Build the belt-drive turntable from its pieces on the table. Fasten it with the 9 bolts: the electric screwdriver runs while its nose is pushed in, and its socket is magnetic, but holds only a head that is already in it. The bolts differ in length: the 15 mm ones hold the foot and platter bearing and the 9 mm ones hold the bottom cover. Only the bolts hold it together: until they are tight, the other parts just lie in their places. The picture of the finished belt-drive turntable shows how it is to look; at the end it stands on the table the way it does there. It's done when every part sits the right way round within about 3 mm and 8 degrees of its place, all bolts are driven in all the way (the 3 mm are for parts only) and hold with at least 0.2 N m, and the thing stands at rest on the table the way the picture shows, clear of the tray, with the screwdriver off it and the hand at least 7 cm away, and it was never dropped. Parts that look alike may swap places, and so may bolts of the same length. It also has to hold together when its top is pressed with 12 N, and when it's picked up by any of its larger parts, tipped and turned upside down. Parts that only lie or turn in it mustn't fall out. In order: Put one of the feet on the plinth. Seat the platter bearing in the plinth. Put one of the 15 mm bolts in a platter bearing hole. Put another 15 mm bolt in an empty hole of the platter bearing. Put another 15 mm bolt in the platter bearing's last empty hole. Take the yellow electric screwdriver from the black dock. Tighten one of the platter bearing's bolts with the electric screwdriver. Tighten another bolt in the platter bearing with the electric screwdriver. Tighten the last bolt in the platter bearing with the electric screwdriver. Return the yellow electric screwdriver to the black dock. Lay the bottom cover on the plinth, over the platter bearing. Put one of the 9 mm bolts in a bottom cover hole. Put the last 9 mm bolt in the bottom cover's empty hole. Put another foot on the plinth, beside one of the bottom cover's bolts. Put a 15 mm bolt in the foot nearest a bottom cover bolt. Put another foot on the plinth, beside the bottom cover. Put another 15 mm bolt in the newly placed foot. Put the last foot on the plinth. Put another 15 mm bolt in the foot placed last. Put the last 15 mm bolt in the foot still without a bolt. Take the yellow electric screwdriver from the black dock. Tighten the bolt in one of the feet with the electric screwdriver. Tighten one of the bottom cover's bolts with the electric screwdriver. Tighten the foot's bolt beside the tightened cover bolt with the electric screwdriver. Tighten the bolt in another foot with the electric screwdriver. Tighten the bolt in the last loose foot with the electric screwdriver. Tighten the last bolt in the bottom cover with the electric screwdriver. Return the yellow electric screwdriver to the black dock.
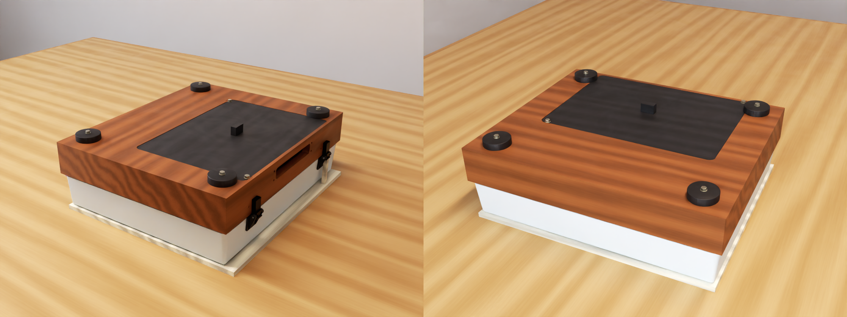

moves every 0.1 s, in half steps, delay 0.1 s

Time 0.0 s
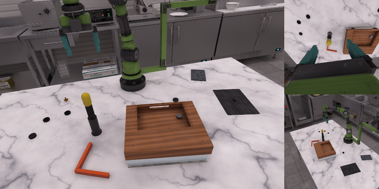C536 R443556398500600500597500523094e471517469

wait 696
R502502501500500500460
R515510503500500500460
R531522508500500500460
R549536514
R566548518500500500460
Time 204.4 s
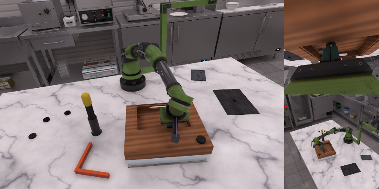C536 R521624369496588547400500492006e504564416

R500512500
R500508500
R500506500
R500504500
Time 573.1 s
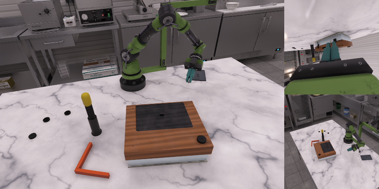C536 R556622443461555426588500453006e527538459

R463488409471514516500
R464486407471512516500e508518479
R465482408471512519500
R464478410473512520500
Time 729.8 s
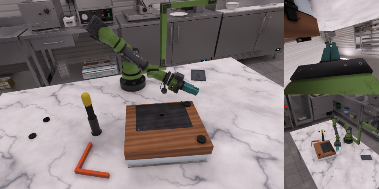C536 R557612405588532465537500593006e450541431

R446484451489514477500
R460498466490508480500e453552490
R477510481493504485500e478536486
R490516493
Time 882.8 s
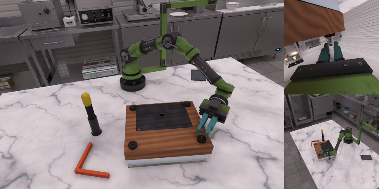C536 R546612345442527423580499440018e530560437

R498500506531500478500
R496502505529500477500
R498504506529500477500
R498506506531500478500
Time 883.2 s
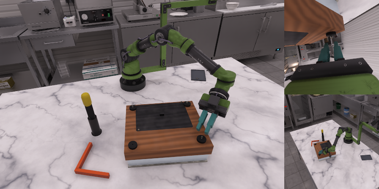C536 R546612346449552432580499440018e521553434

R497506508531500478500
R495504506528500478500
R496502505528502478500
R496504505529508477500
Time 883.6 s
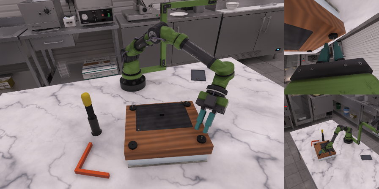C536 R545613348459573445580499440018e514550431

R494504505526518477500
R494502505524528478500
R496500505521534481500
R496498505519540481500
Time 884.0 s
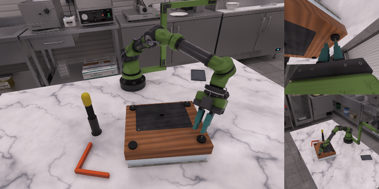C536 R544613349468588465572499430018e511553426

R495498504515544479500
R496500502514546478500
R496500502511548478500
R498500503509548477500
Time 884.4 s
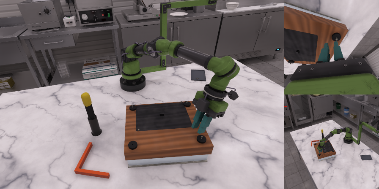C536 R543613350475596486546499411018e513564421

R499500502506548475500
R500502500506550475500e475498487
R501502498503552475500
R502504497499554477500
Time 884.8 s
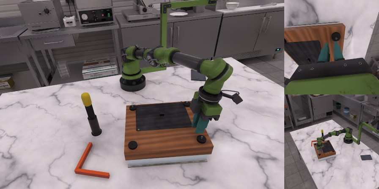C536 R543613350490599498512500401018e511570417

R505504496497558480500
R505504496496564485500
R505504496498570493500
R506504495500572497500
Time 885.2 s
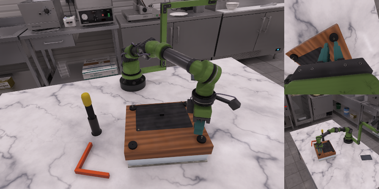C536 R544614349502600499475500403018e503561417

R506506495498572499500
R505506496497568500500
R507504498500558500500
R505504496500546500500
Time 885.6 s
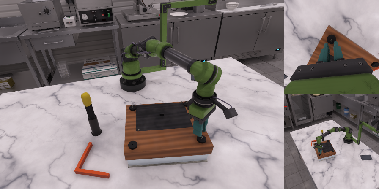C536 R545615349503600496426500433018e504561418

R502508497500528500500
R501508498500514500500
R500506500
hold
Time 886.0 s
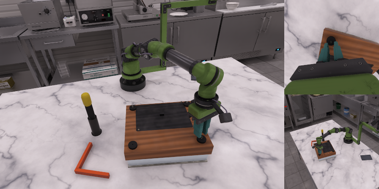C536 R546616348502600495413500451018e506563418

hold
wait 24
R500502500
R500506500
R500508500
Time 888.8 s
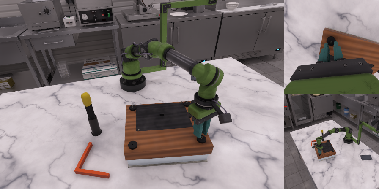C536 R546617348502600495412500452018e506562418

R498508499
hold
R500502500
R500502500500500500493
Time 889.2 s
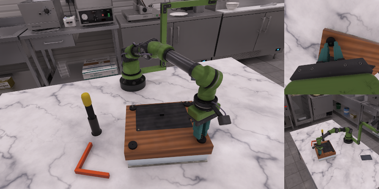C536 R545618348502600495412500452018e506562418

hold
R500500500
hold
hold
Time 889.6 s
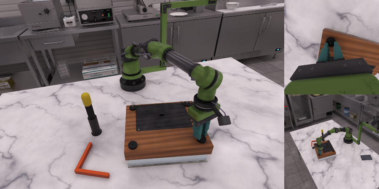C536 R545619348502600495412500452018e506562418

R500500500500500500496
hold
R500500500500500500497
hold
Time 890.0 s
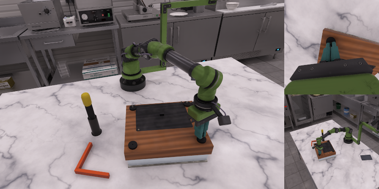C536 R545618348502600495412500452006e506562418

hold
hold
hold
hold
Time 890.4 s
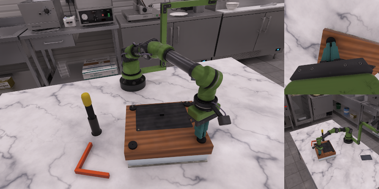C536 R545618348502600495412500452005e506562418

hold
hold
hold
hold
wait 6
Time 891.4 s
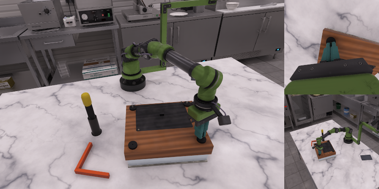C536 R545618348502600495412500452005e506562418

hold
hold
hold
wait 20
R500494500
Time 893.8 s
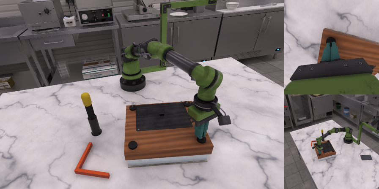C536 R545618348502600495412500452005e506562418

R502484501
R494480501
R483480500500504500500
R461486499502508501500
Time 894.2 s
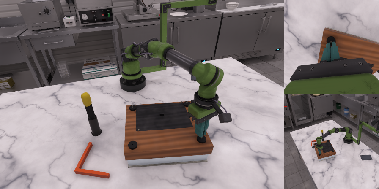C536 R545616348502600495412500452005e506562418

R438490497502510501500
R415492495502510501500e438454504
R402490495500510500500
R395488495500512500500
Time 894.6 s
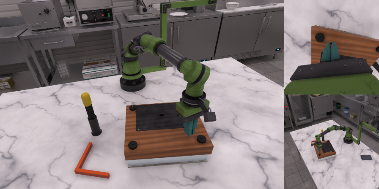C536 R533613347501600496409500458005e497554419

R391488493502512501500
R391488493502512501500
R393488494502512501500
R395490495502514501500
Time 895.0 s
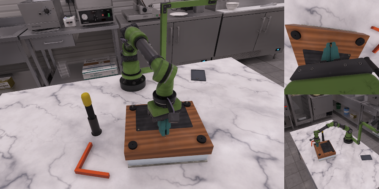C536 R510611346501600496406500466005e485547421

R399496496502512501500
R415504495502512501500e458500499
R439516495502510501500
R462524497502506501500
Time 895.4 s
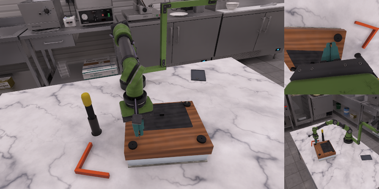C536 R489610345500600497403500475005e475544422

R486524499
R498518499500502500500
hold
R500502500
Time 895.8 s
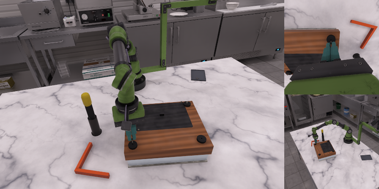C536 R485615344500600498403499478005e473546422

hold
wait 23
R500502500
R500504500496500502500
R500506500495500504500
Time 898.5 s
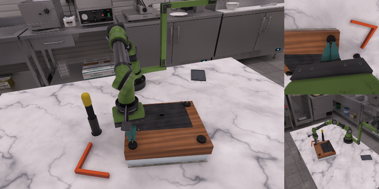C536 R485615344500600498402499478005e473546422

R500504497495500504500
R500504497496500502500
R501504498
R500504500
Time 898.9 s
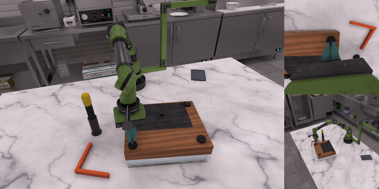C536 R485616344498600494403496478005e473544423

R500506500
hold
hold
hold
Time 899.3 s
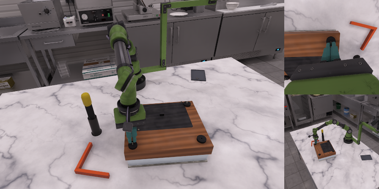C536 R485617344498600494402496478005e473544422

hold
hold
hold
hold
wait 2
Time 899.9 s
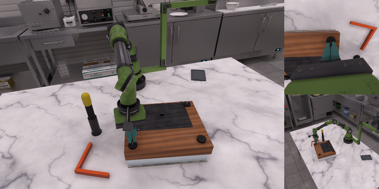C536 R485617344498600494402496478005e473544423

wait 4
R500502500
R501504498
R501508498
R501508498
R501508498
R502506501
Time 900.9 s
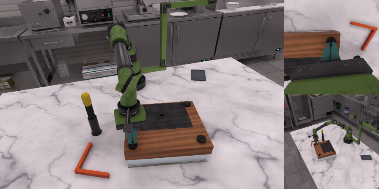C536 R485618344498600494402496478005e473545422

R502504501
hold
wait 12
R502504501500500500515
R502504501500500500508
